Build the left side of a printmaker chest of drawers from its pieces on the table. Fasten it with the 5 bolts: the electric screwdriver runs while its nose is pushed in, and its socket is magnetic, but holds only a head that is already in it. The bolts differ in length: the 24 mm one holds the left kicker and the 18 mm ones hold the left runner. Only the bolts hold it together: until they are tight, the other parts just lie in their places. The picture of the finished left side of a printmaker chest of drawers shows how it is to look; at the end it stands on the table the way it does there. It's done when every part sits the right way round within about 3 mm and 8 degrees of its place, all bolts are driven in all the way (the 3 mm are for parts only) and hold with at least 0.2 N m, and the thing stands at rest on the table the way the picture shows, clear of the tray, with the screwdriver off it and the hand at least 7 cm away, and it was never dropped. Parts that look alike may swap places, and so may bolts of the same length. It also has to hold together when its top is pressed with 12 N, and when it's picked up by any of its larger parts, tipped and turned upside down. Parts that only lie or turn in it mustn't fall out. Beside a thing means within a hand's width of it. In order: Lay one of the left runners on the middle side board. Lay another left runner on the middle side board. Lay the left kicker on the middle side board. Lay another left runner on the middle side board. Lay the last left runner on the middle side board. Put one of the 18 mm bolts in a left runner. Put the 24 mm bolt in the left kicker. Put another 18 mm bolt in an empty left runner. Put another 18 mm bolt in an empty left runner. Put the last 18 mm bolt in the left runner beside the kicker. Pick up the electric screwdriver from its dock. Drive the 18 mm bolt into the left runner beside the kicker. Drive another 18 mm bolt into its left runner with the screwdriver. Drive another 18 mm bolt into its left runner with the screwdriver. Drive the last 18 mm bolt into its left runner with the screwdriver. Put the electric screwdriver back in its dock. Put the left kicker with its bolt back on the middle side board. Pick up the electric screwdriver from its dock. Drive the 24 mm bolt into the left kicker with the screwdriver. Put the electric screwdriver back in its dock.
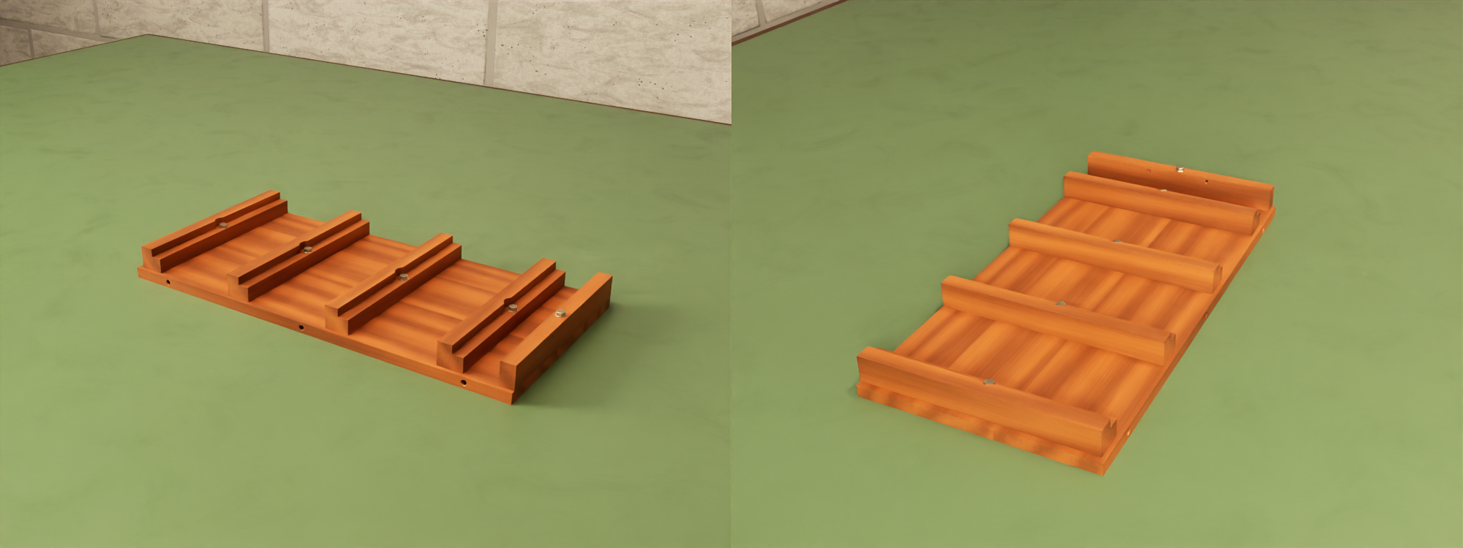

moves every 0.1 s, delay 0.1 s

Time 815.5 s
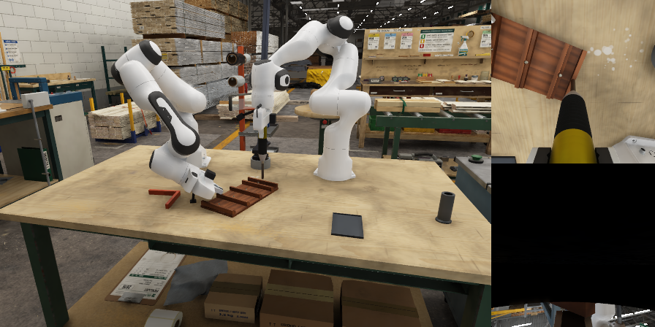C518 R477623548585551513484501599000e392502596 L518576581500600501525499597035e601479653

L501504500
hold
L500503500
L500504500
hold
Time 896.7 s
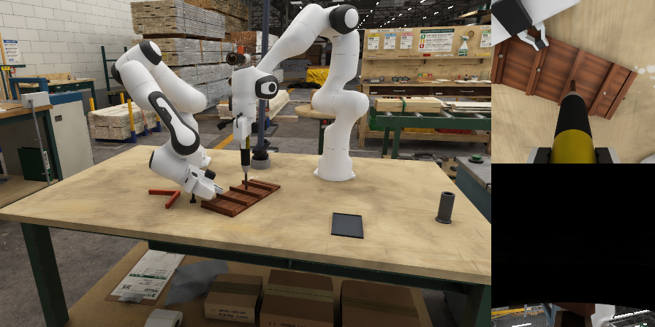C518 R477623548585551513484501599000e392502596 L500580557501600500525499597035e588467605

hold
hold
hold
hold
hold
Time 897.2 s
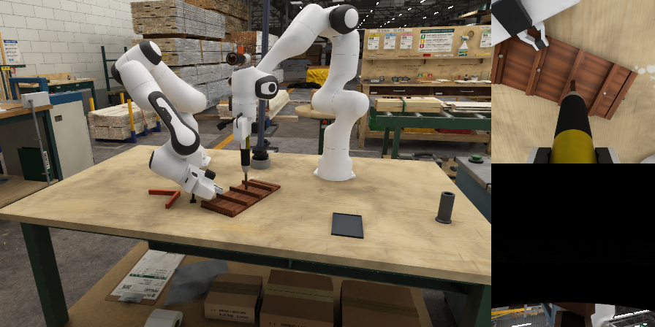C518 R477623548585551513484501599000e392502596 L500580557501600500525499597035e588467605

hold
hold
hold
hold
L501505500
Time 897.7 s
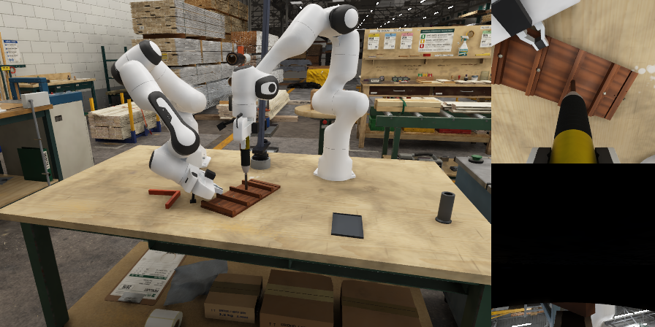C518 R477623548585551513484501599000e392502596 L500580557501600500525499597035e588467605

hold
hold
hold
L500504500
hold
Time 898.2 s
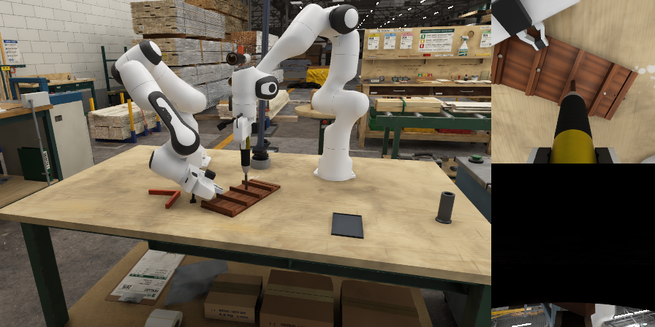C518 R477623548585551513484501599000e392502596 L500581557501600501524499597035e588467604

hold
hold
hold
hold
hold
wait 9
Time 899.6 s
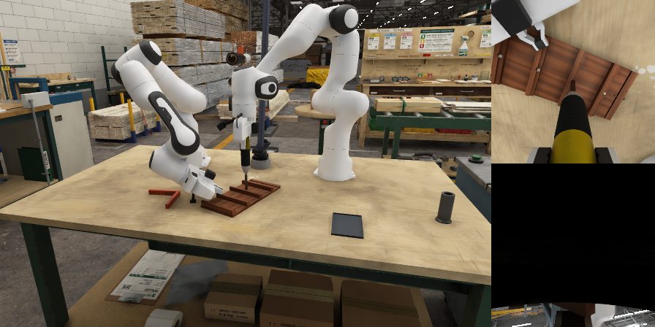C518 R477623548585551513484501599000e392502596 L500581557501600500525499597035e588467604

hold
hold
hold
hold
hold
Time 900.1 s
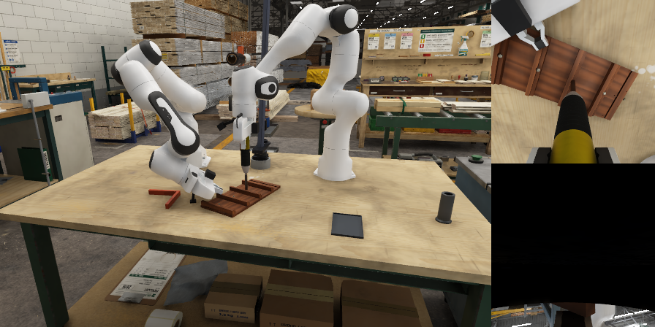C518 R477623548585551513484501599000e392502596 L500581557501600500525499597035e588467604

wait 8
L500502500
L500501500
L500501499
hold
hold
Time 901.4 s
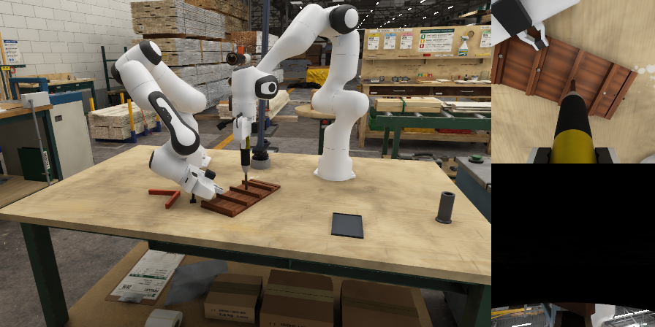C518 R477623548585551513484501599000e392502596 L500580557501600501525499597035e588467605

L500502500
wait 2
L500501500
L500499500
L500496500
L501489500
L501481499
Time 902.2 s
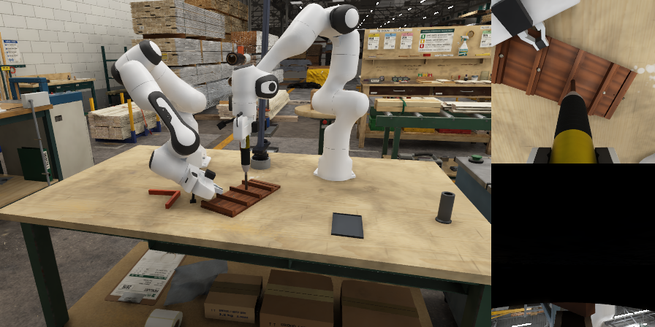C518 R477623548585551513484501599000e392502596 L500579557501600500525499597035e589467605

L500477499
L499480499
L499486500
L500492500
hold
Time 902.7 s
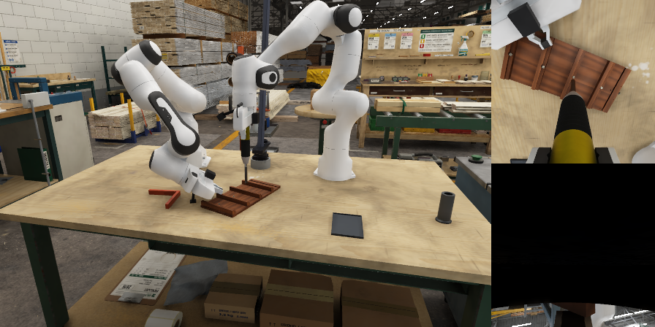C518 R477623548585551513484501599000e392502596 L500571557501600500525500597035e593466609

hold
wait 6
L499498499
R500503501 L497498496
R500500501 L493498491
R500492501 L486499481
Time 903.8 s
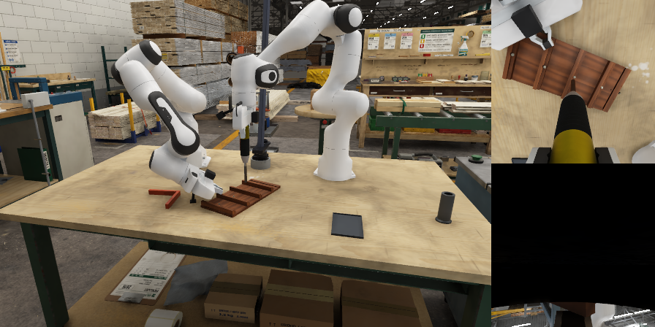C518 R477623548585551513484501599000e392502596 L499570555500600500525500597035e592466608

R499484500 L481499472
R496479495 L478499468
R491478488 L479499471
R483482478 L485499479
R477488471 L492499488
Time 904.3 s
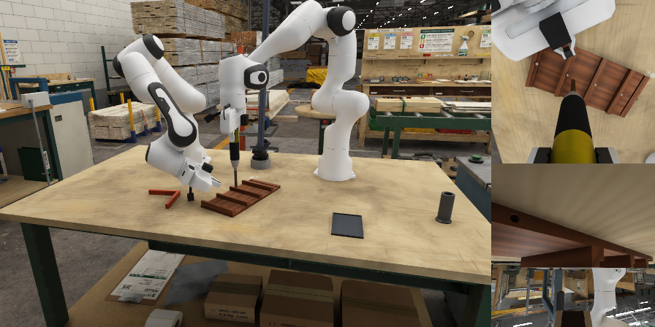C518 R473613543585551513485500599000e394495601 L489570541501600501525499597035e582469596

R476496468
R480503470e492513492 L499499499
R487510480
R493513490
R499510496
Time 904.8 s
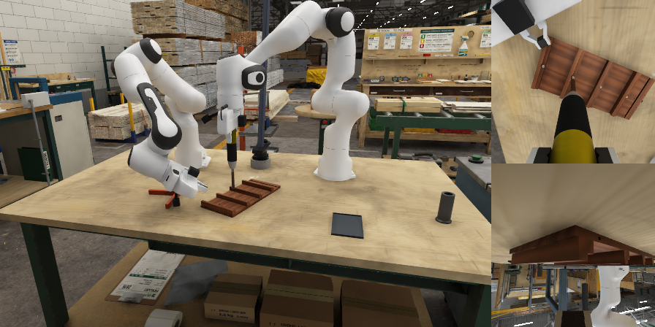C518 R464615531585550514484500599000e391501597 L488570540500600500525500597035e581469596

R500506499
R500503500
hold
hold
hold
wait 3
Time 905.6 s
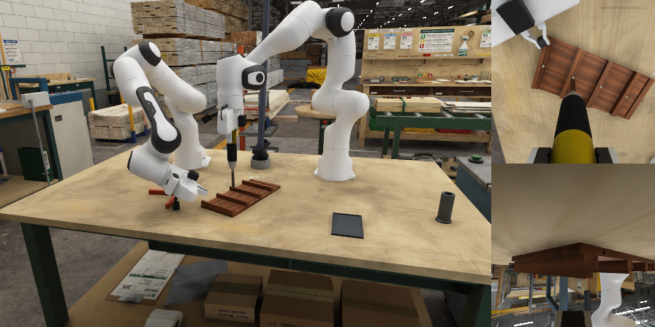C518 R464617530585550513484500599000e391502597 L488570540500600500525500597035e581469596

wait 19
R500502500 L500500500
R500504500 L499502500
R501508501 L500505500
R501510501 L500508500
R500510501 L500510500
R500508500 L500510500
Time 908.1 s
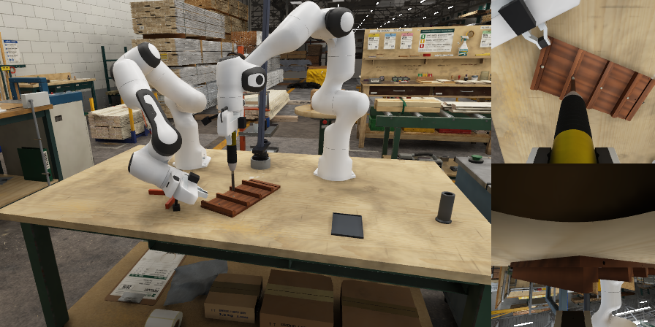C518 R464620531585550513484500599000e391504595 L488572540500600500525500597035e580470595

R500505500 L500507500
R501503500 L500503500
R500502499
L500499500
R500501500
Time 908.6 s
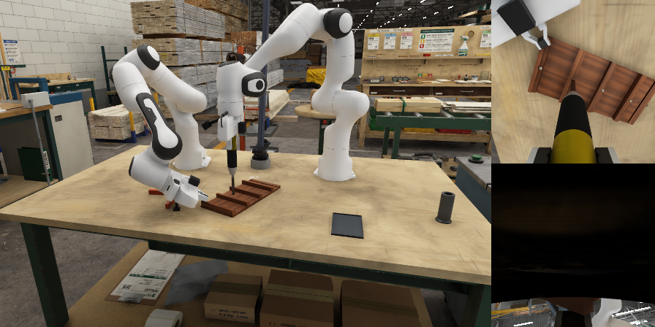C518 R464622531585550513484500599000e390506594 L488576540500600500525500597035e579470594

R500501500
R500502501
R500503501
R500504501
hold
hold
R500505501
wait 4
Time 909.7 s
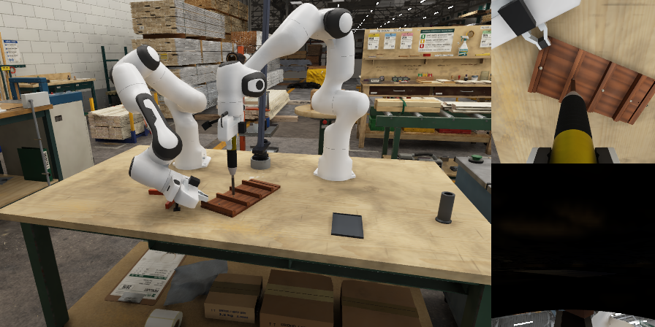C518 R464623531586550513484501599000e390507594 L488576540500600500525500597035e579470594

hold
hold
hold
hold
hold
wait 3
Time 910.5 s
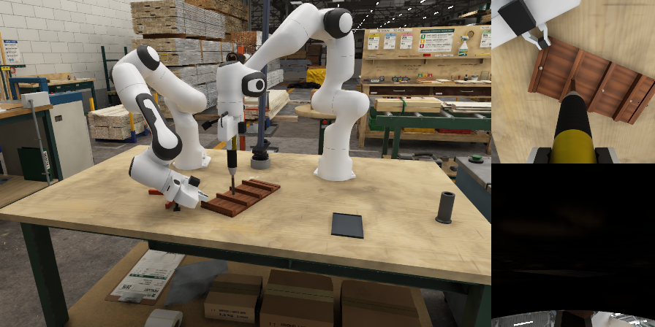C518 R464623531586550513484501599000e390507594 L488576540500600500525500597035e579470594

hold
hold
hold
hold
hold
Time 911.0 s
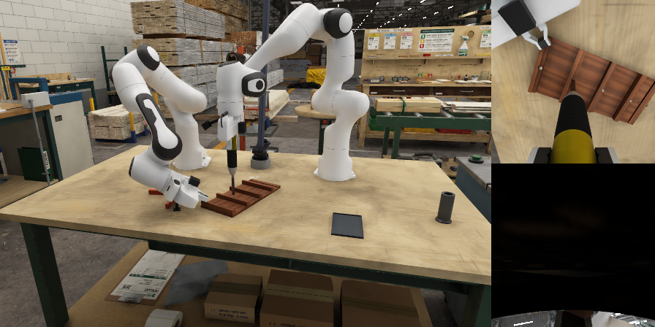C518 R464623531586550513484501599000e390507594 L488576540500600500525500597035e579470594

hold
hold
hold
hold
hold
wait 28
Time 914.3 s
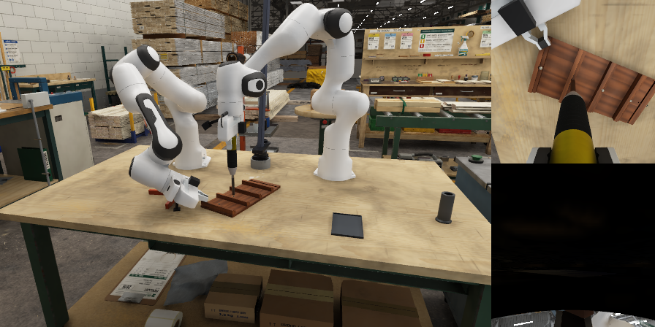C518 R464623531586550513484501599000e390507594 L488576540500600500525500597035e579470594

hold
L499500500
L499501500
L500502500
L501503500
L501503500
L500502500
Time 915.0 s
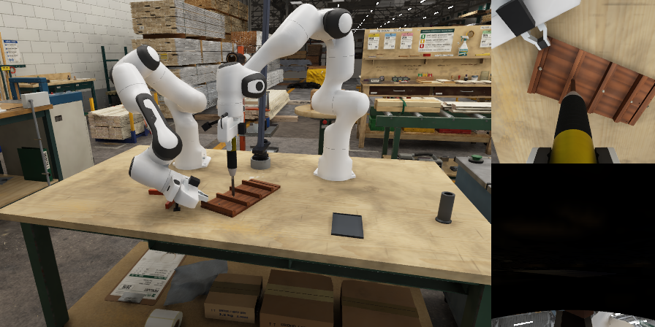C518 R464623531586550513484501599000e390507594 L488577540500600500525500597035e578471593

L500503500
L501503500
L501503499
L501503498
L501503498
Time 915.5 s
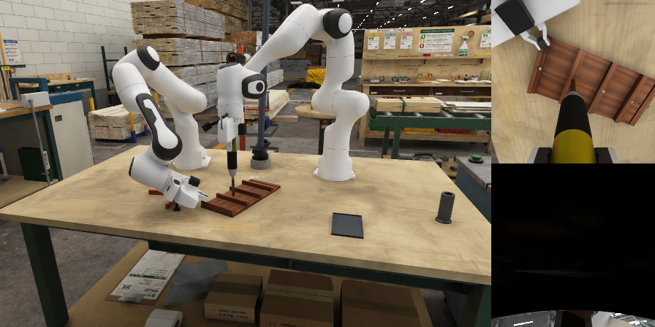C518 R464623531586550513484501599000e390507594 L488578540500600500525499597035e578471593

L502502499
L503502501
L502501503
L499501503
L497501503
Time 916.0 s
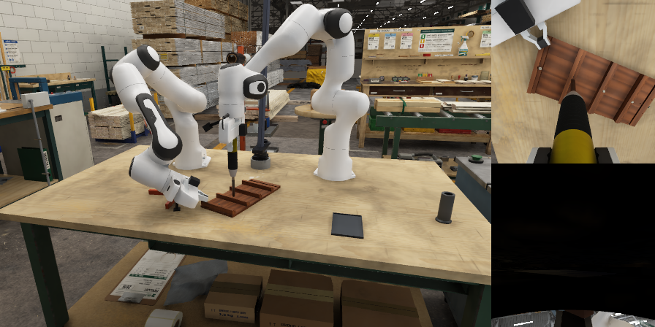C518 R464623531586550513484501599000e390507594 L488578540500600500525500597035e579470593

L497501501
L497501499
L499501497
L501501496
L502501498
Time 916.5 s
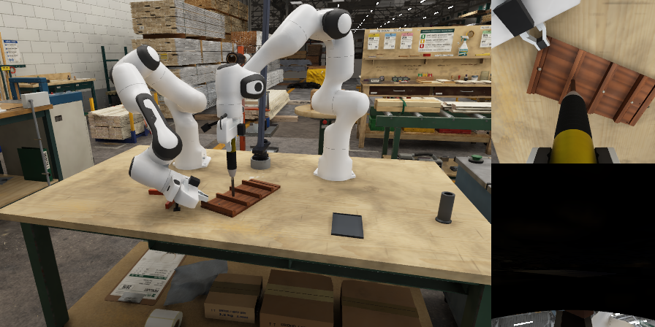C518 R464623531586550513484501599000e390507594 L487578540501600501525499597035e578471592

L501501501
hold
L500501501
hold
hold
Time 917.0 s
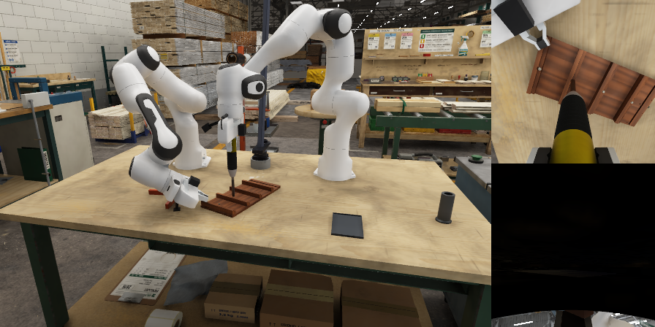C518 R464623531586550513484501599000e390507594 L488578540500600500525500597035e578471593

hold
hold
hold
hold
hold
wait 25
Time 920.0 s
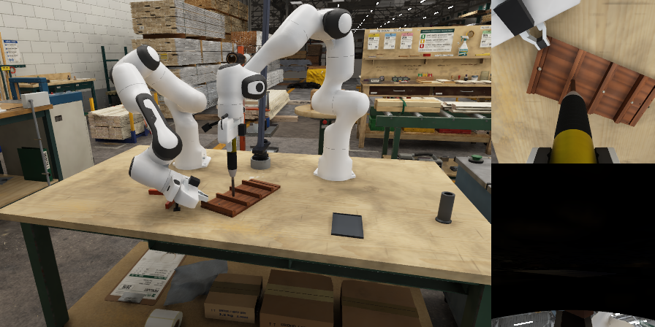C518 R464623531586550513484501599000e390507594 L488578540500600500525500597035e578471593

hold
hold
hold
hold
hold
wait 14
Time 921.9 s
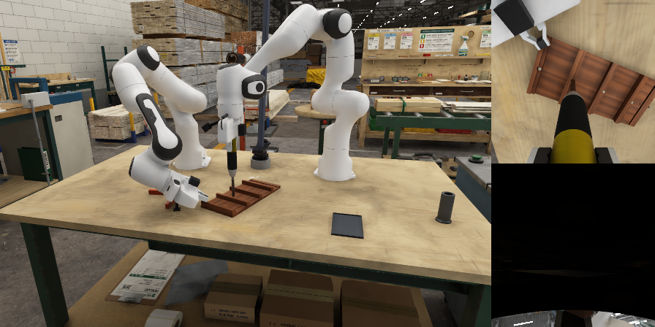C518 R464623531586550513484501599000e390507594 L488578540500600500525500597035e578471593

hold
hold
hold
hold
hold
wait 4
